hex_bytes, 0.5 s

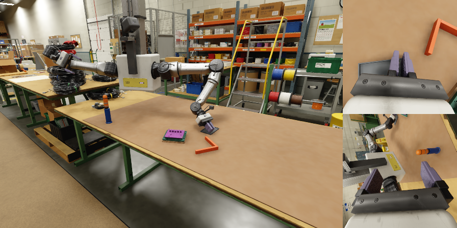R -640 112 1273, 87 50 -6, -49 82 -31, 92. L 239 505 1076, 47 57 -67, -82 0 -58, 9. Base. Camera 537, -1 35 94, 100 2 0

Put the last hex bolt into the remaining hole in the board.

80080080080080080004E7AD7FB823800800800E58800800800
